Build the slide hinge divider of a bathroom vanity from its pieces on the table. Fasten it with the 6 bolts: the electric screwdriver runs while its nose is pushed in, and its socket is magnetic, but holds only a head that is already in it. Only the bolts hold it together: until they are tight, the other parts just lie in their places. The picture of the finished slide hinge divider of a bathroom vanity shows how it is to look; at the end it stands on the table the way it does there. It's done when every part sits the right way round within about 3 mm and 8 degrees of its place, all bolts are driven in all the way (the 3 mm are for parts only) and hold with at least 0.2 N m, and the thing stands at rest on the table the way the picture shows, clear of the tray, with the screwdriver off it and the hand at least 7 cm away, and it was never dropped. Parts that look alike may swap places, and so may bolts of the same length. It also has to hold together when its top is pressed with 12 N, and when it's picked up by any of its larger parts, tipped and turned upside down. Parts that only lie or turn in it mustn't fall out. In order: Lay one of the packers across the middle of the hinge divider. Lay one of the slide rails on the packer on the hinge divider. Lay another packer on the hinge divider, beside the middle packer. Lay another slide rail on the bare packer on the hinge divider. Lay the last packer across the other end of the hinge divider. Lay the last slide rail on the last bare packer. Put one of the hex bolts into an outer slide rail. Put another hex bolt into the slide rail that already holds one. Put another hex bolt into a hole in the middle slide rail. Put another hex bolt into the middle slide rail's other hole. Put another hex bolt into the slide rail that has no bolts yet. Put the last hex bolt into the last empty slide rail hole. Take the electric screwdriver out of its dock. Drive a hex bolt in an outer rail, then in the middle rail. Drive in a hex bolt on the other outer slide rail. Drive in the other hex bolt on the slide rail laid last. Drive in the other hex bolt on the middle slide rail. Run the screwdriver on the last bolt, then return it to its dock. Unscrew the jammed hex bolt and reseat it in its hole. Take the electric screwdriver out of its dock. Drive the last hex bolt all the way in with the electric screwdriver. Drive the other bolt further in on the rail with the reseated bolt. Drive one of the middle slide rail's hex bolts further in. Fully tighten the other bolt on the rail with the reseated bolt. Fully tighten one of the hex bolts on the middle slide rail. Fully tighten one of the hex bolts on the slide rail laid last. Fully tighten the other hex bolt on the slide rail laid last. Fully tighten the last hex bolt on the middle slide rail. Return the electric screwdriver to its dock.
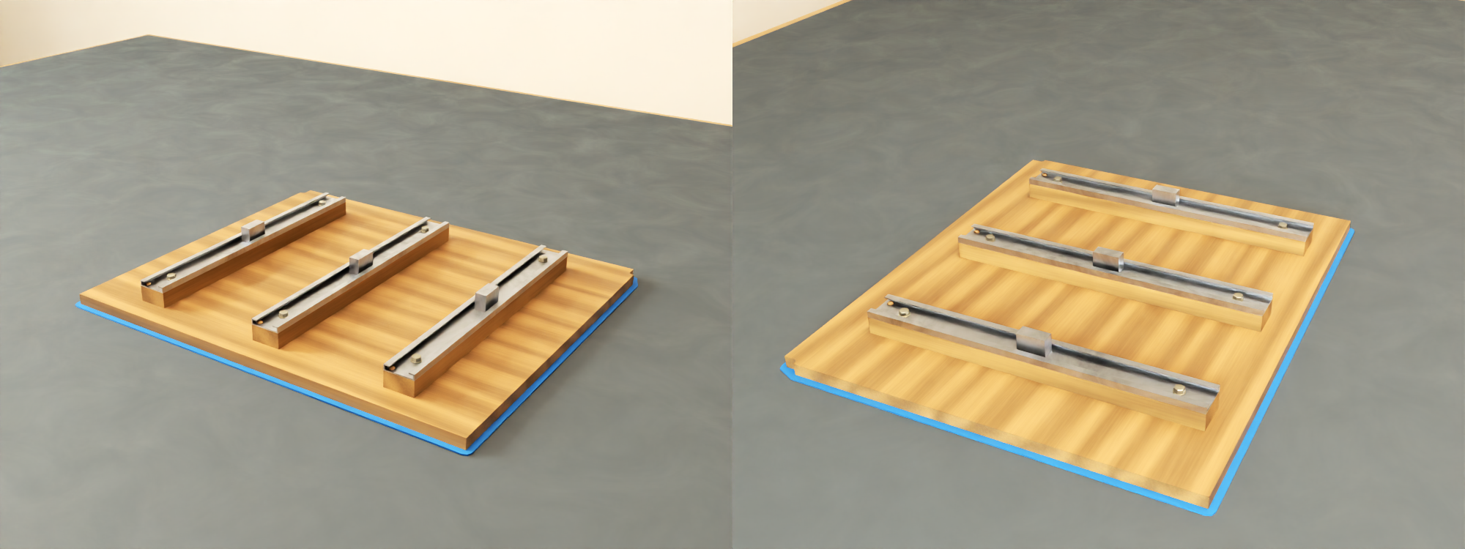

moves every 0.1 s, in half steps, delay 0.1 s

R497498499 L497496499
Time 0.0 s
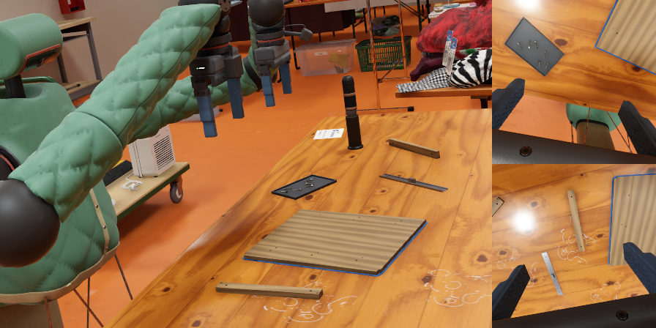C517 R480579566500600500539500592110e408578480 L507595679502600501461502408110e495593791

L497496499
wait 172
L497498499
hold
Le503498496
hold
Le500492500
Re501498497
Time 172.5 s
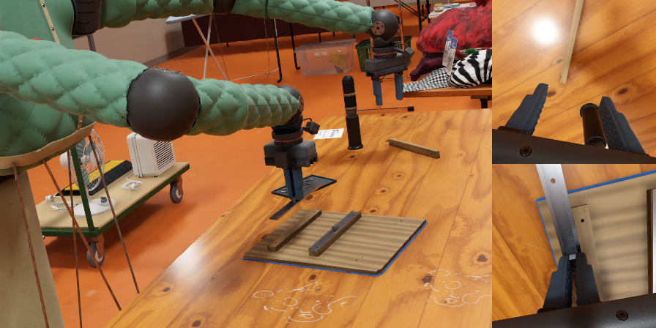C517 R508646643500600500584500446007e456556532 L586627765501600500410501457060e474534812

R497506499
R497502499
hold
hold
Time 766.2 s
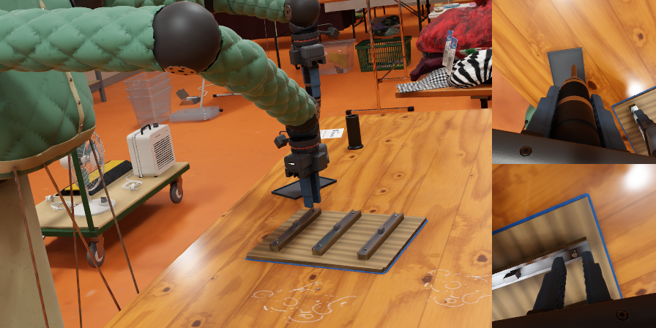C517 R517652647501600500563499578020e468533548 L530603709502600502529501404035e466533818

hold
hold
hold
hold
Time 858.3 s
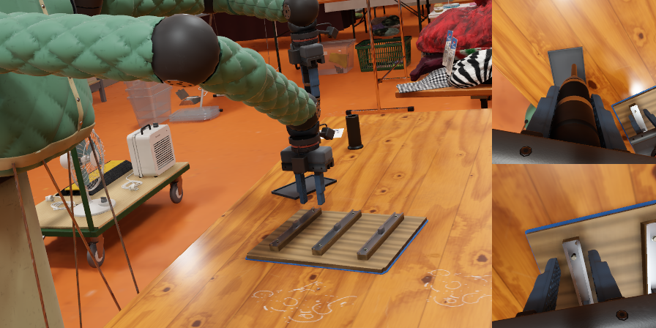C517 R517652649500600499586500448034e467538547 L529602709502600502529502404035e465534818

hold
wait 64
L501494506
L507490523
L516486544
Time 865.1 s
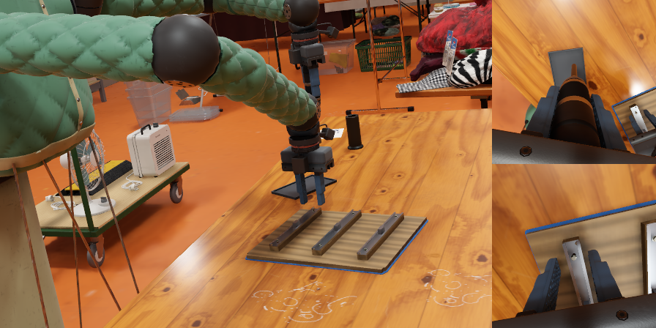C517 R517652648500600499586500448034e467538547 L530602711502600502529502404035e464533819

L526484565
L535484586
L539484595
L539484595
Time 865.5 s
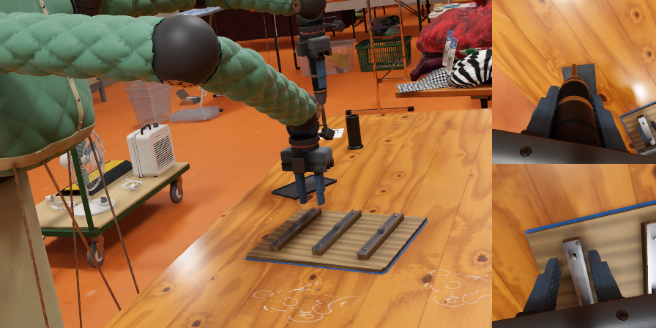C517 R517652649500600499586500448034e467538547 L536600726501600502529502404035e458529823

L541482594
L540480592
L540480592
L540480592
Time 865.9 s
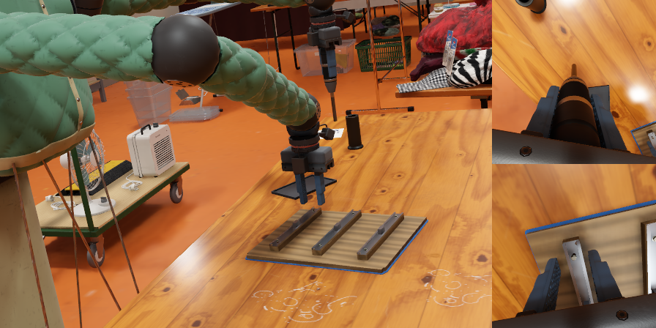C517 R517652648500600499586500448034e466538547 L547597748501600502529502404035e449523828

L541482594
L541482594
L540482592
L536494585
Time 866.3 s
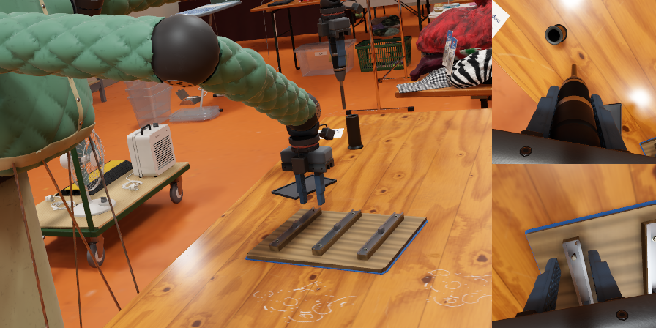C517 R517652649500600499586500448034e466538547 L555595766501600502529502404035e446521830

L528524569
L517556547
L508582521
L501594502
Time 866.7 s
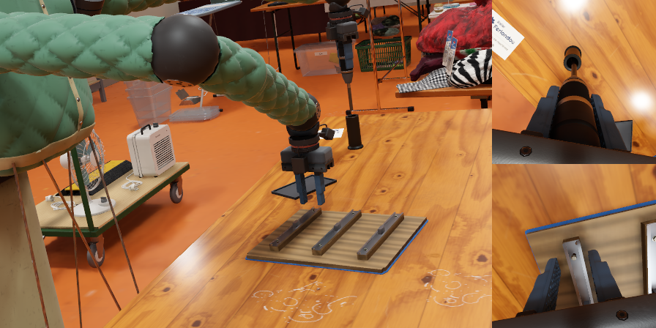C517 R517652649500600499586500448034e466538547 L561603780501600502529502404035e446521830

L495586496
L494568496
L492550497
L495534498
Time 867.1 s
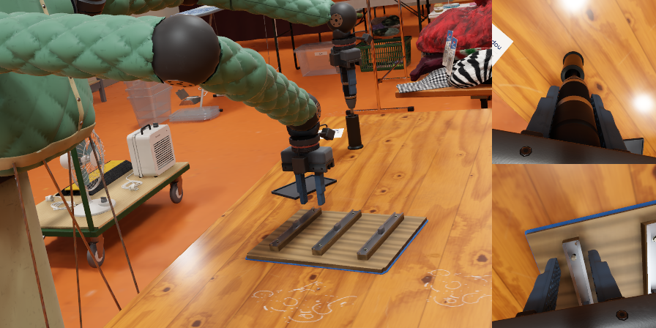C517 R517652649500600499586500448034e466538547 L561623780501600502529502404035e450526828

L497520499
L497514499
L496510500
L496508500
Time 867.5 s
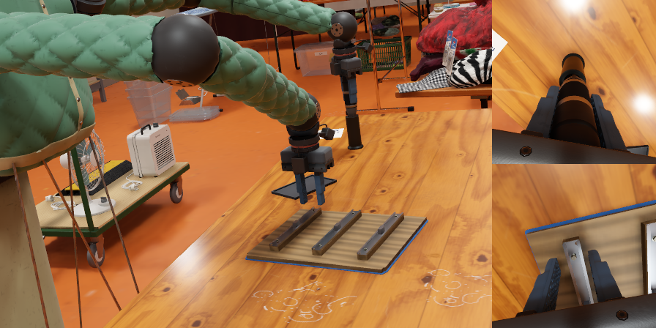C517 R517652648500600499586500448034e466538547 L560627780501600502529502404035e450527828

hold
L498498496500500500521
hold
hold
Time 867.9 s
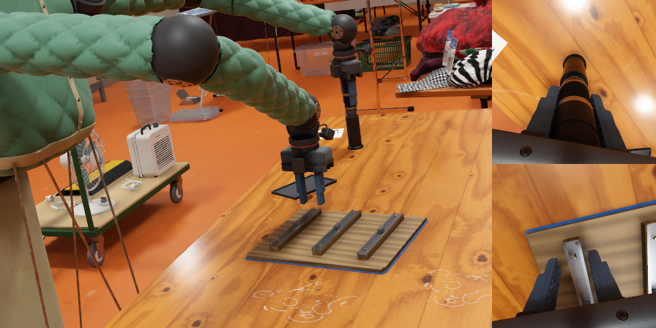C517 R517652649500600499586500448034e466538547 L560628780501600503529503404038e451527828

L497498499
L496490500
L496472500
L496450500
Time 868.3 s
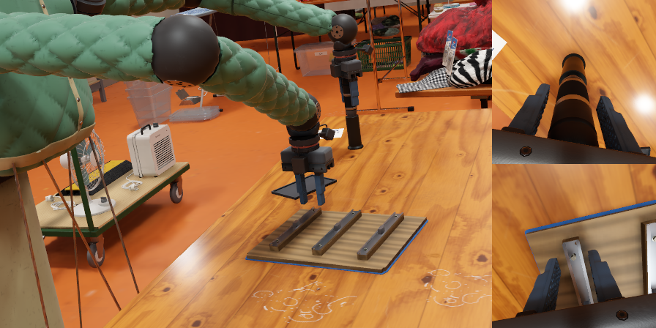C517 R517652648500600499586500448034e466538547 L560626780501600503529502404056e450527828

L496432500
L496420500
L497414499
L499416498
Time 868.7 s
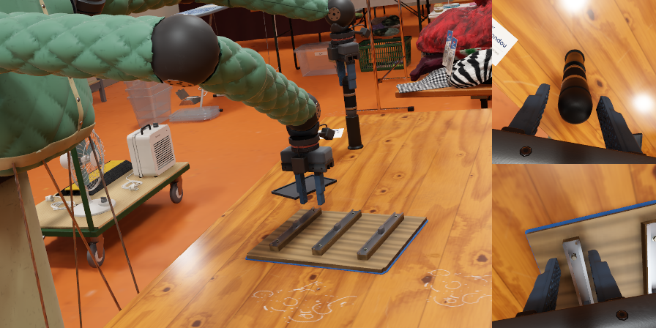C517 R517652648500600499586500448034e466538547 L560613780501600503529502404056e448524829

L499426498
L499442498
L497456499
L497468499
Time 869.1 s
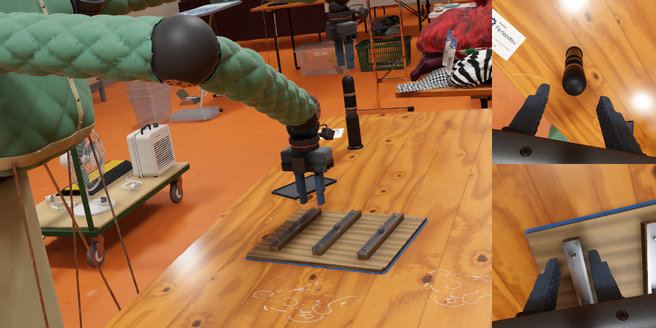C517 R517652648500600499586500448034e466538547 L560599780501600503529502404056e445521830

hold
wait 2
L496496497
hold
hold
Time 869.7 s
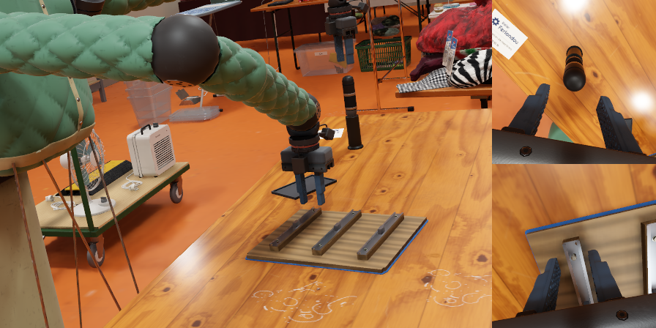C517 R517652649500600499586500448034e466538547 L560597780501600503529502404056e445521830

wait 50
R497496499501502497466 L498496496
R496496500499514498500 L500502478500502500500
R494498501499528498500 L503508453500506500460
R494498501498534496500 L506514428501510502460
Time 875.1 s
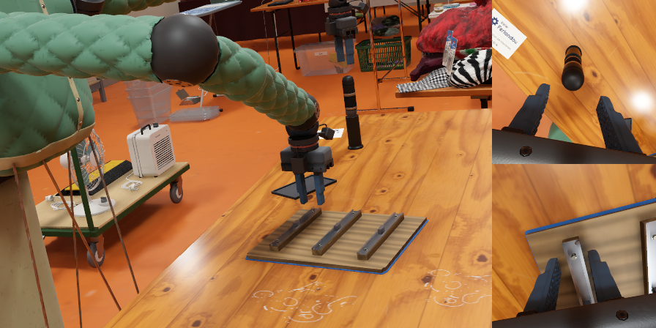C517 R517652649501600499582499443012e466538546 L561598777501600502528502404056e448522829

R494498501498536496500 L506518411501512502460
R492498502500536496500 L507520400501514502474
R492498502500534496500 L508520402501514502500
R492496502498534496500 L506522398501514502500
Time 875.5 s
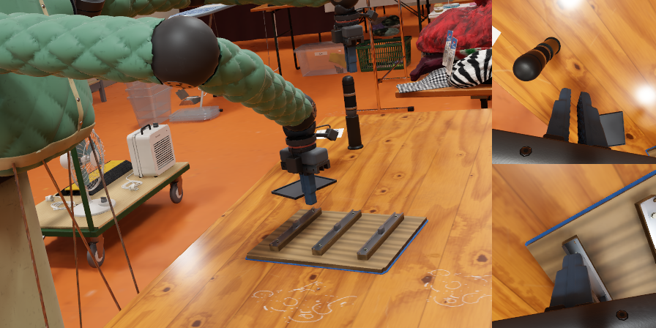C517 R516652649503600498564496423000e466539546 L563603758500600503519503402000e458531823

R492496502499536498500 L504524397501514502500
R492498502501536497500 L503522400501514502500
R494498501500534496500 L504522402501514502500e563546448
R494496501500534496500e505508513 L504522402501514502500
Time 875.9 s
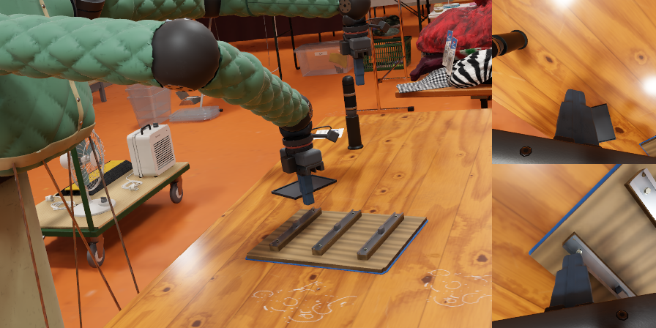C517 R515652650504600497545495411000e466540546 L564608739499600504510504401000e467538817

R492496502500534496500 L505520401501516502500
R493496504500534496500 L508520397501516502500
R493500504500534496500 L508522397501514502500
R495498503500536496500 L510524396499514503500
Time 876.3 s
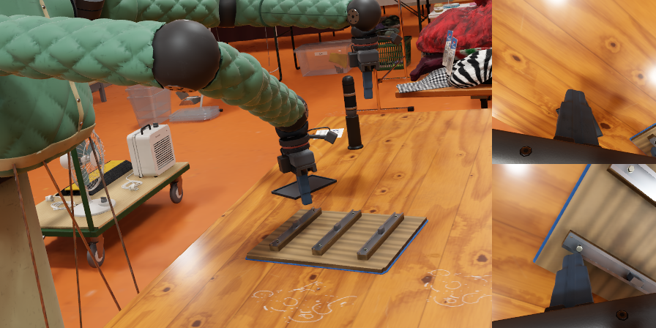C517 R514652650506600495521494402000e466541547 L566613718497600505499505400000e479546806

R494498501502536495500 L510526401499514503500
R492496502502534495500 L509524399500514500500
R492496502502534495500 L506522398500514500500
R492496502502534495500 L505520396501514502500e554534412
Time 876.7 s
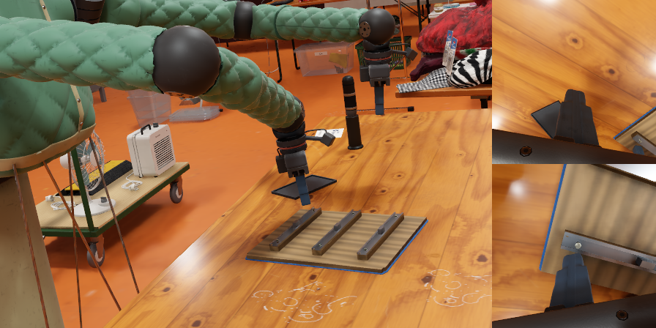C517 R514652651508600494494495400000e466543546 L568619697496600505489505401000e490555791

R493498499502534495500 L506520398501514502500
R494498501503536496500 L506520398499516503500
R493498504503536496500e501516511 L505522401499516503500
R493496504502534495500 L509520399501514502500
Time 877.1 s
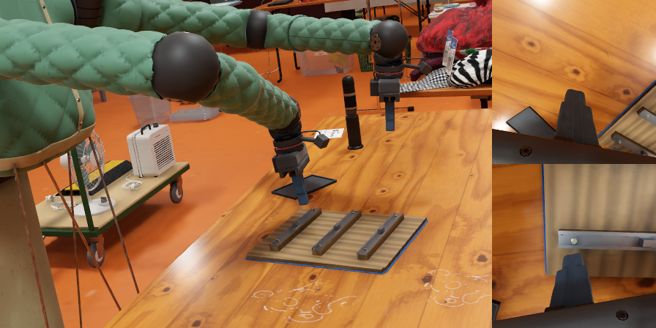C517 R513652651510599493468497405000e465545546 L570624675494600506478505403000e500561774

R494496501502530495500 L510520396500514500500
R496498500501520497500 L507524395499514503500
L505524399499514503500e532522396
L505526399501514502500
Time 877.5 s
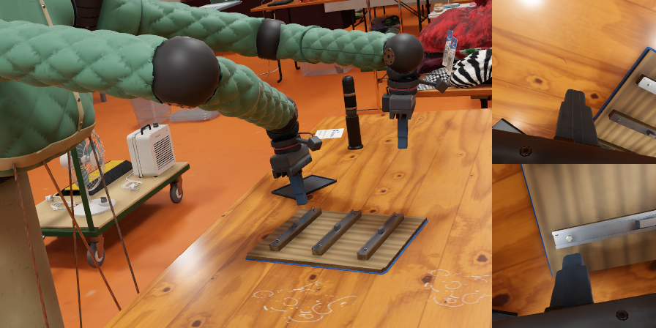C517 R512652651511599492449499414000e465547546 L573630653493600507467504406000e507567755

R497496499 L506522402500514500500
L504522402498514501500
L504524402499514503500
L505530408499514503500e514512387
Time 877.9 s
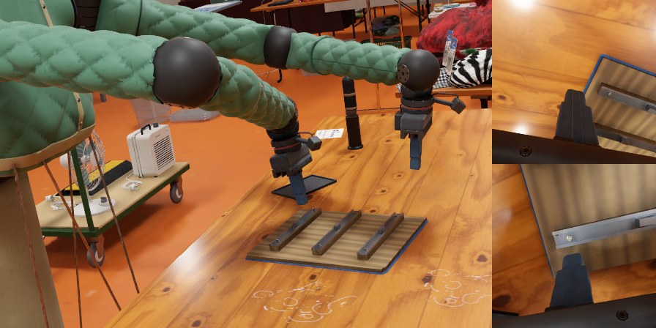C517 R512652652511599492448499414000e465546546 L574636632492599507457503410000e512570735

L507536416498514501500
L504540446500510500500
L500542473
L498536492499502498500
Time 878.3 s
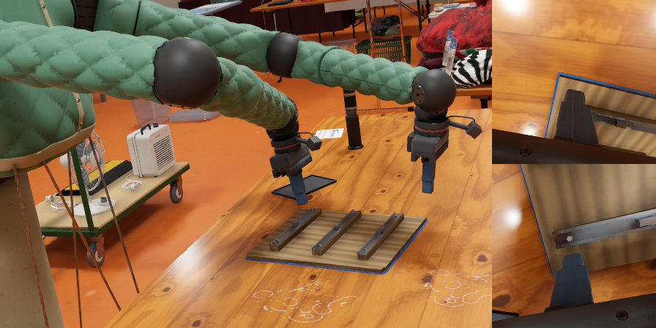C517 R512652651511599492449499414000e465547547 L576644615490599508449502414000e514573717

L498524496
L497514499
L497510499
L497508499
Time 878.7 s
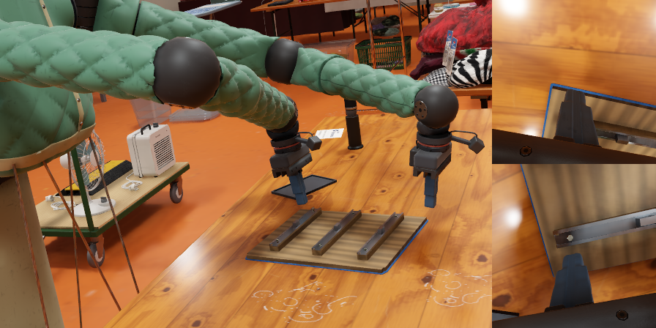C517 R512652652511599492449499414000e465547547 L576651614491599508448502414000e512576714

L497506499
hold
hold
hold
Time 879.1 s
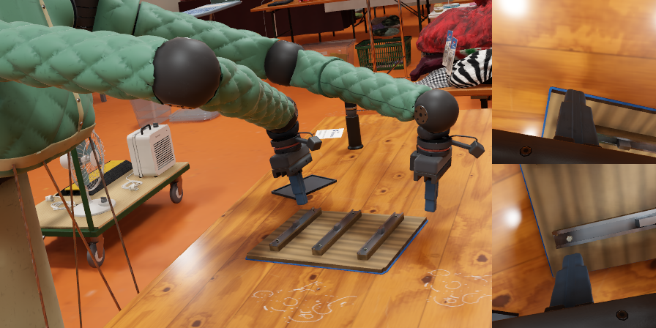C517 R512652652511599492449499414000e465547547 L576653614491599508448502414000e512576714

L497496499
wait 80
L497500499
L497504499
L497508499
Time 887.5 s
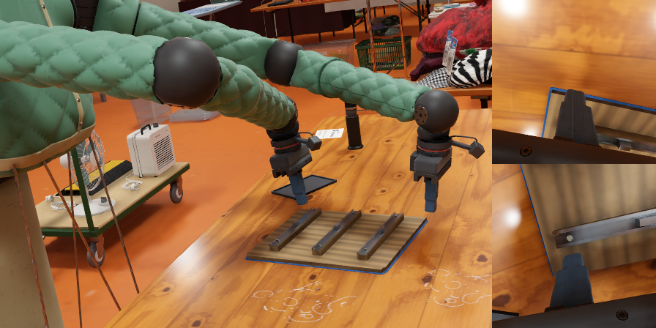C517 R512652652511599492449499414000e465547547 L576653614491599508448502414000e512577714

L497508499
L496508502
L496508502
L498508501
